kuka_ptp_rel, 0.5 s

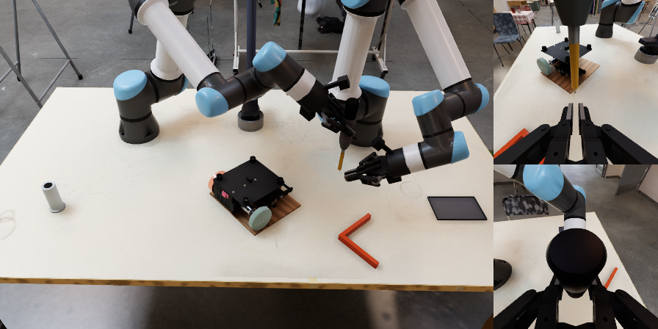R joints 42 22 95 161 62 -26, 432 256 303, 14 77 -63, 98 -18 0, 33. L joints -30 5 126 82 49 30, 439 301 137, -15 -85 -50, -98 17 -1, 8. Camera 1334 13 937, -76 -2 -65, -2 100 0

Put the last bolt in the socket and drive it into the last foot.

R: PTP_REL {A1 -6.33, A2 -10.52, A3 9.17, A4 -4.06, A5 -4.34, A6 -5.35}
R: GRIP(23.2)
L: PTP_REL {A1 -6.94, A2 3.08, A3 -4.34, A4 -4.82, A5 5.33, A6 -5.69}
L: GRIP(9.0)
